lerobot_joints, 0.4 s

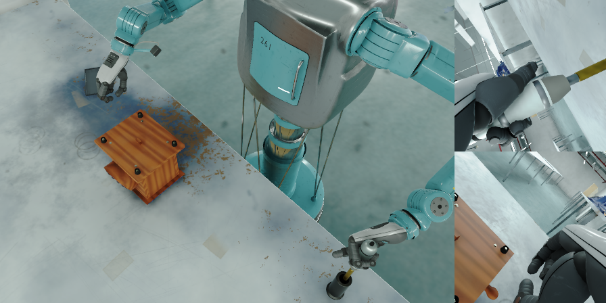R joints 31 45 -20 118 37 -76 26, 516 -269 238, 16 3 -99, 97 18 16, 3, tips 18 34 107, 18 60 108, 6 43 74. L joints -60 63 42 112 10 6 -17, 423 524 235, 81 45 -37, -50 86 -4, 0, tips 66 -95 79, 21 -30 73, 5 -30 60. Torso joints 347. Base. Camera 807 525 1042, -41 -43 -80, -74 68 1
{"right_j1.pos": 30.6, "right_j2.pos": 45.3, "right_j3.pos": -20.4, "right_j4.pos": 118.5, "right_j5.pos": 37.1, "right_j6.pos": -75.6, "right_j7.pos": 25.7, "right_grip.pos": 3, "right_thumb_x.pos": 18.0, "right_thumb_y.pos": 33.8, "right_thumb_z.pos": 106.7, "right_index_x.pos": 18.2, "right_index_y.pos": 60.4, "right_index_z.pos": 108.2, "right_middle_x.pos": 6.1, "right_middle_y.pos": 43.4, "right_middle_z.pos": 74.3, "left_j1.pos": -59.9, "left_j2.pos": 63.3, "left_j3.pos": 41.8, "left_j4.pos": 112.0, "left_j5.pos": 9.8, "left_j6.pos": 6.4, "left_j7.pos": -16.9, "left_grip.pos": 0, "left_thumb_x.pos": 66.1, "left_thumb_y.pos": -95.3, "left_thumb_z.pos": 79.0, "left_index_x.pos": 20.8, "left_index_y.pos": -30.1, "left_index_z.pos": 73.5, "left_middle_x.pos": 4.7, "left_middle_y.pos": -29.5, "left_middle_z.pos": 60.3, "t1.pos": 347.5, "forward.pos": 0.0, "left.pos": 0.0, "turn_left.pos": 0.0}

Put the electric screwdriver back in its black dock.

{"right_j1.pos": 30.5, "right_j2.pos": 45.3, "right_j3.pos": -20.4, "right_j4.pos": 118.5, "right_j5.pos": 37.1, "right_j6.pos": -75.5, "right_j7.pos": 25.7, "right_grip.pos": 4, "right_thumb_x.pos": 18.0, "right_thumb_y.pos": 33.9, "right_thumb_z.pos": 106.7, "right_index_x.pos": 18.1, "right_index_y.pos": 60.0, "right_index_z.pos": 107.8, "right_middle_x.pos": 6.0, "right_middle_y.pos": 43.5, "right_middle_z.pos": 73.9, "left_j1.pos": -48.5, "left_j2.pos": 61.2, "left_j3.pos": 29.0, "left_j4.pos": 106.6, "left_j5.pos": 8.1, "left_j6.pos": 8.7, "left_j7.pos": -20.5, "left_grip.pos": 0, "left_thumb_x.pos": 64.5, "left_thumb_y.pos": -95.8, "left_thumb_z.pos": 79.3, "left_index_x.pos": 21.3, "left_index_y.pos": -30.0, "left_index_z.pos": 66.3, "left_middle_x.pos": 5.2, "left_middle_y.pos": -34.8, "left_middle_z.pos": 56.7, "t1.pos": 347.5, "forward.pos": 0.0, "left.pos": -0.1, "turn_left.pos": 0.0}
